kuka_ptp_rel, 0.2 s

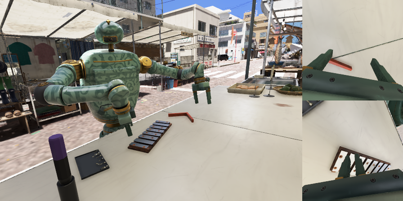R joints 86 31 -78 87 127 -105 17, 522 -110 70, -21 25 -95, -91 30 28, 13. L joints 48 67 -29 109 106 -114 -35, 504 412 103, 21 0 -98, 96 -18 20, 105. Torso joints 225. Base. Camera 1112 -370 374, -81 53 -25, 56 83 -5

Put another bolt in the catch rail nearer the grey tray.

R: PTP_REL {A1 3.99, A2 -0.58, A3 -5.21, A4 -6.41, A5 5.37, A6 -6.21, A7 7.59}
